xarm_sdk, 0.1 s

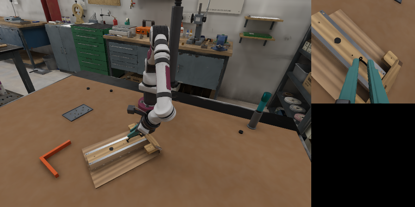R 360 66 114, -13 -62 -78, -97 -8 22, 16. Camera 785 337 599, -78 -30 -55, -39 92 4
arm.set_servo_cartesian([359.9, 65.7, 113.8, 163.9, -36.1, -75.6])
arm.set_gripper_position(169)

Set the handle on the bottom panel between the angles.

arm.set_servo_cartesian([345.8, 64.4, 116.2, 165.9, -24.8, -64.1])
